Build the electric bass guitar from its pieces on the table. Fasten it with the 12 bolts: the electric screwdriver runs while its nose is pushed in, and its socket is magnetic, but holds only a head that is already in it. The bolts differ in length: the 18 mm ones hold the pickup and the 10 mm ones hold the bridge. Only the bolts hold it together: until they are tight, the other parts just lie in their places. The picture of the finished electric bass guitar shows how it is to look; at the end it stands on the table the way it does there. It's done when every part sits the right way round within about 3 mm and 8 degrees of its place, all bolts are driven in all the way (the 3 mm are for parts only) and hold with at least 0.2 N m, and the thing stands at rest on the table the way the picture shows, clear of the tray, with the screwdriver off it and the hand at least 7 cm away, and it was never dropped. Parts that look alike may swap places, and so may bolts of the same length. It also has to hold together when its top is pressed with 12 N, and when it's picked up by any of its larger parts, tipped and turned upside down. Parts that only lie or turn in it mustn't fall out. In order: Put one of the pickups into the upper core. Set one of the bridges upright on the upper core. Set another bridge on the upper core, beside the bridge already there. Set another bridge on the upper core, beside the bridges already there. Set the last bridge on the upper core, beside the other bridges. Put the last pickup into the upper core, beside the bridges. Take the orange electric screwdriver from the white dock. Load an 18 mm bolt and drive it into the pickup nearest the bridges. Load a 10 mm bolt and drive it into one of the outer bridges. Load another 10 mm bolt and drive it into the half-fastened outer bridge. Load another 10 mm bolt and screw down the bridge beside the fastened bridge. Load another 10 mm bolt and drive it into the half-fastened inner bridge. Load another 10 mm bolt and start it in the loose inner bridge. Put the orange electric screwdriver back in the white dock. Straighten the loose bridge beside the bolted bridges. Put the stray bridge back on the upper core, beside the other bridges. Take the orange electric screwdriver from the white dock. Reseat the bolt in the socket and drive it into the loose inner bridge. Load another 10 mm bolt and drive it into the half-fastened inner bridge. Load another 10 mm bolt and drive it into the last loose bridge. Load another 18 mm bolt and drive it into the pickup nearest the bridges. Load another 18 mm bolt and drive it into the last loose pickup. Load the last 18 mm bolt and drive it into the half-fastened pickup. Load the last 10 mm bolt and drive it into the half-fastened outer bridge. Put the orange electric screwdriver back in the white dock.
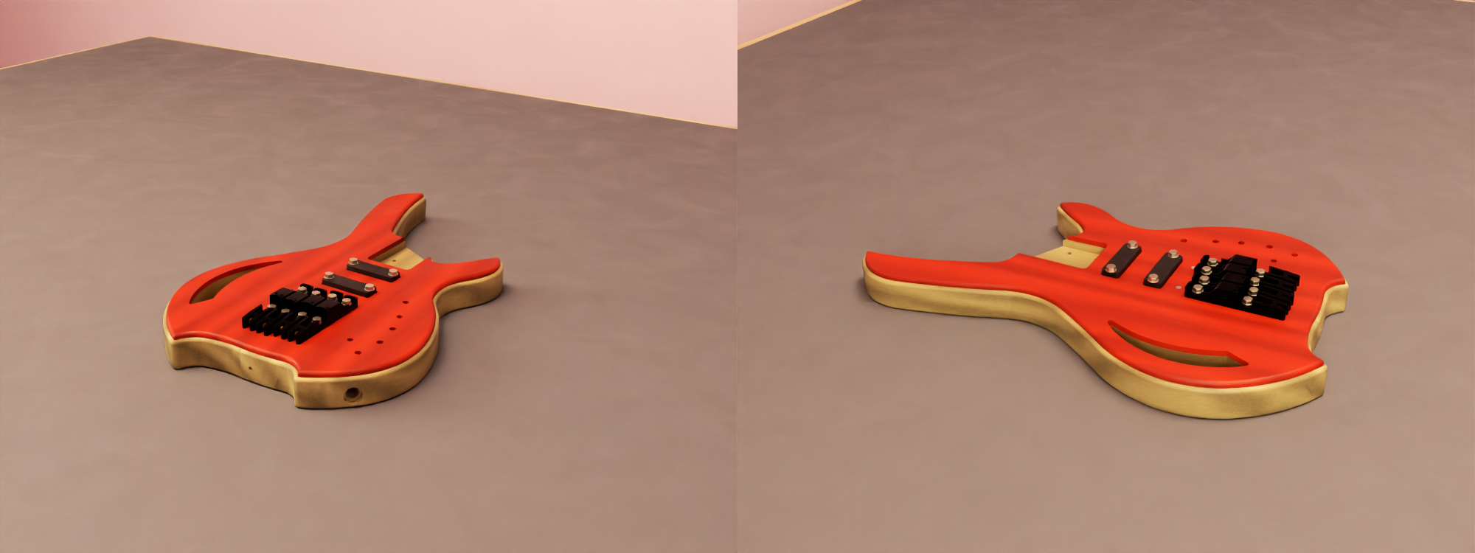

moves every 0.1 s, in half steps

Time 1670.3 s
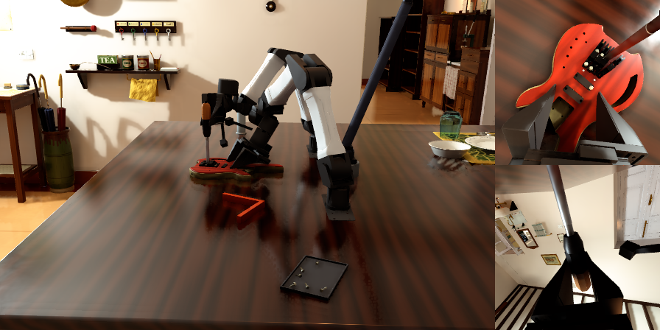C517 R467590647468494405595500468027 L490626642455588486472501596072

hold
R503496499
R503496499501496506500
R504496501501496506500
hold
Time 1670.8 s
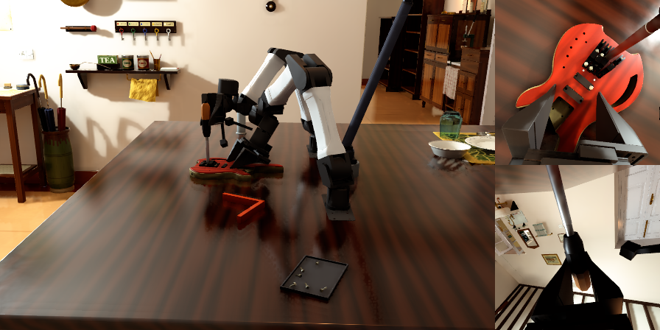C517 R467590647468494405595499468027 L490626642455588486472501596072

hold
hold
hold
hold
hold
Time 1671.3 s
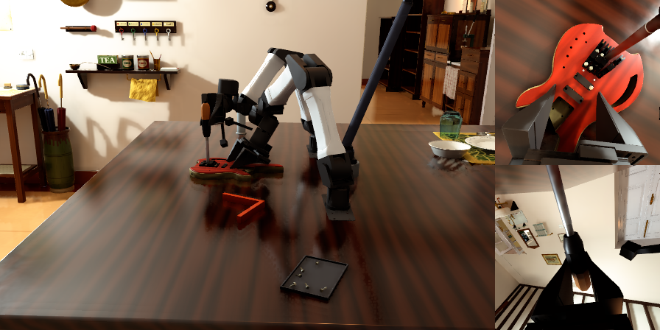C517 R467590647468494406595499468027 L490626642455588486472501596072

hold
hold
hold
hold
hold
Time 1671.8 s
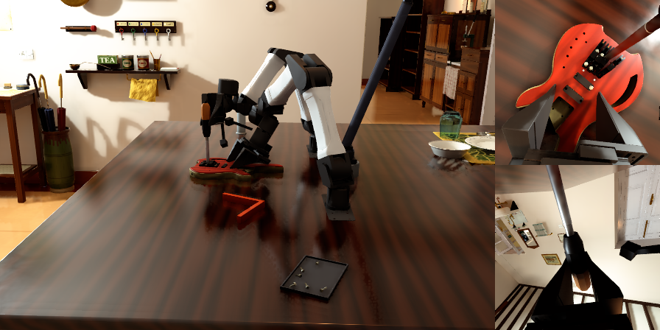C517 R467590647468494405595500468027 L490626642455588486472501596072

hold
hold
hold
hold
hold
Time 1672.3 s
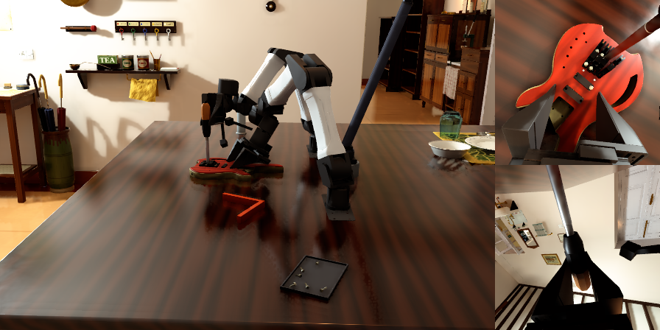C517 R467590647468494405595500468027 L490626642455588486472501596072

hold
hold
hold
hold
hold
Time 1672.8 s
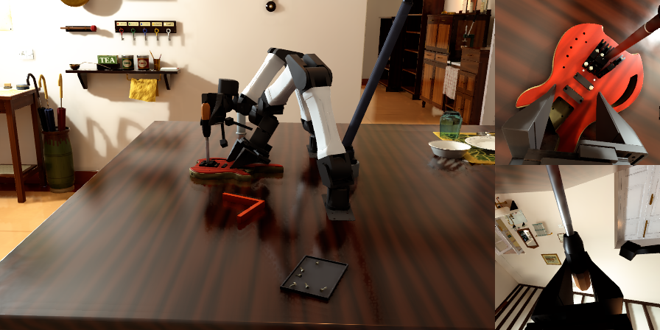C517 R467590647468494405595500468027 L490626642455588486472501596072

hold
hold
hold
hold
hold
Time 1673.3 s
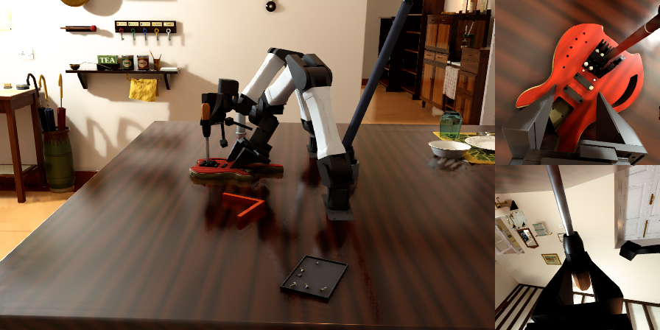C517 R467590647468494406595500468027 L490626642455588486472501596072

hold
hold
hold
hold
hold
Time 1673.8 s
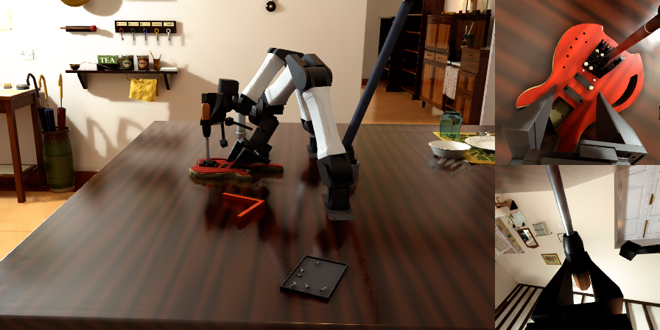C517 R467590647468494406595500468027 L490626642455588486472501596072

hold
hold
hold
hold
hold
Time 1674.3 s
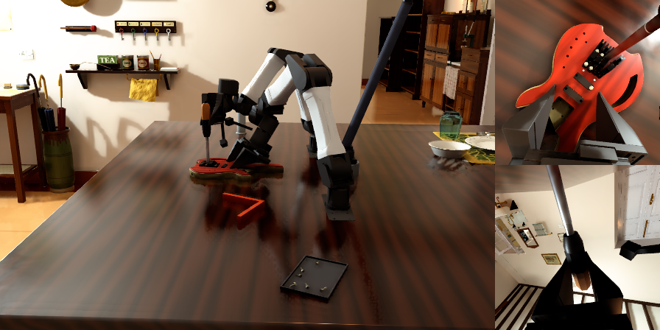C517 R467590647468494406595500468027 L490626642455588486472501596072

hold
hold
hold
hold
hold
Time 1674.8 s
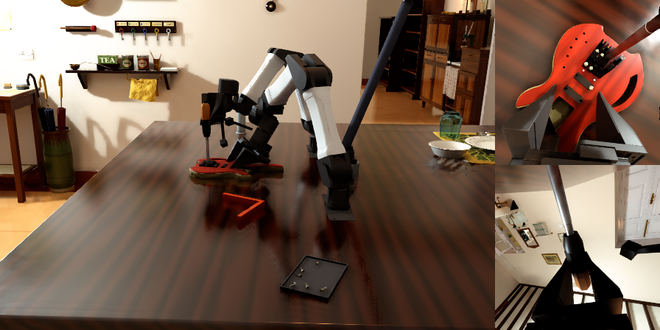C517 R467590647468494406595499468027 L490626642455588486472501596072

hold
hold
hold
hold
hold
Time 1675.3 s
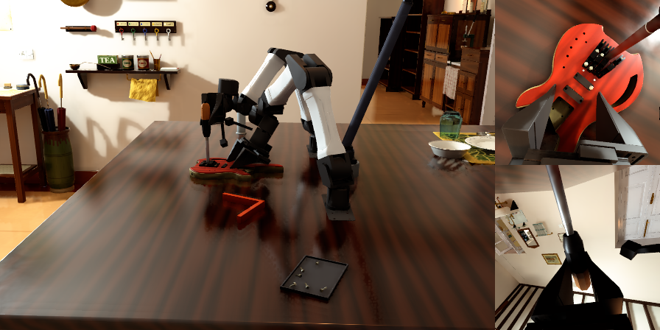C517 R467590647468494406595499468027 L490626642455588486472501596072

hold
hold
hold
hold
hold
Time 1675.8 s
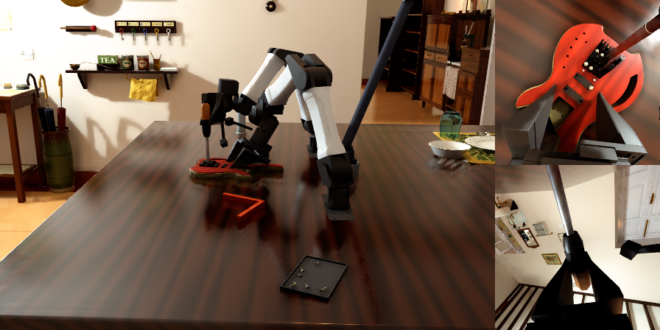C517 R467590647468494406595499468027 L490626642455588486472501596072

hold
hold
hold
hold
hold
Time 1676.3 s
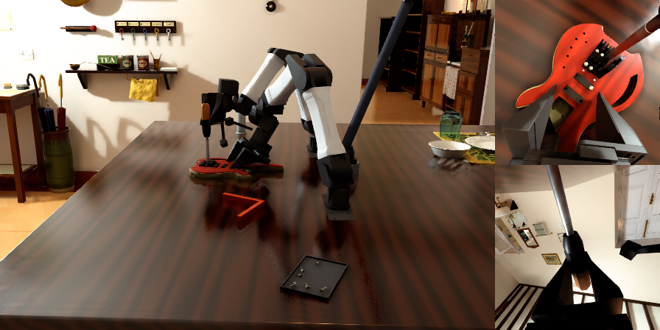C517 R467590647468494406595500468027 L490626642455588486472501596072

hold
hold
hold
hold
hold
